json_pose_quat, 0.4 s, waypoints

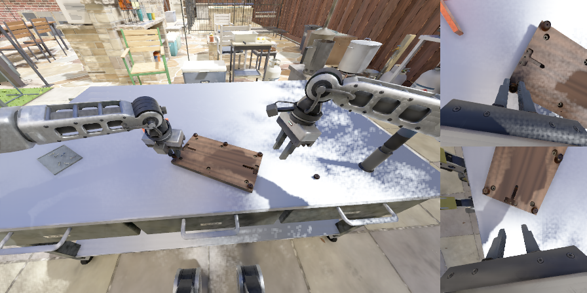R 429 -205 117, 0 16 -99, 99 16 3, 33. L 488 148 58, 26 -5 -97, -16 -99 0, 19. Base. Head -2 45. Camera 121 -3 451, 71 -3 -71, -4 -100 0
{"right": {"position": [0.429, -0.205, 0.117], "rotation": [0.049, -0.646, -0.759, -0.061], "gripper": 0.033}, "left": {"position": [0.488, 0.148, 0.058], "rotation": [0.013, 0.988, -0.080, 0.130], "gripper": 0.019}, "base": [0.000, 0.000, 0.000], "head": [-0.042, 0.784]}

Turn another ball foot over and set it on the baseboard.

{"right": {"position": [0.403, -0.265, 0.093], "rotation": [-0.149, -0.638, -0.745, 0.125]}, "left": {"position": [0.487, 0.149, 0.051], "rotation": [0.013, 0.988, -0.081, 0.131], "gripper": 0.015}}
